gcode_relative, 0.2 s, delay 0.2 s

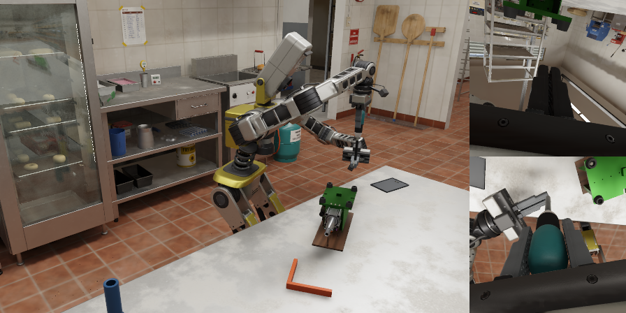R 434 27 347, 0 0 -100, -2 -100 0, 34. L 426 38 168, 17 -98 -8, 99 17 0, 2. Base. Camera 799 -1554 798, -47 81 -35, 86 51 -1

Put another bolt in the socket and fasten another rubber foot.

T1 G91 G1 X-2.5 Y-0.6 Z-3.9 A0.0 B0.0 C0.0 S25.0
T2 G91 G1 X0.0 Y0.0 Z0.0 A0.0 B0.0 C0.0 S3.0
